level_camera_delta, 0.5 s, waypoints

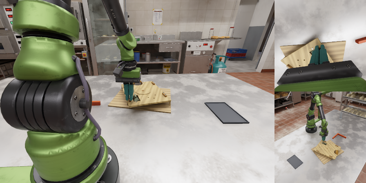R -37 252 485, 0 100 -1, -99 1 13, 6. Camera 314, -1 43 90, 100 1 0

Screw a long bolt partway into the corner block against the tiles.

R497501501500570500501
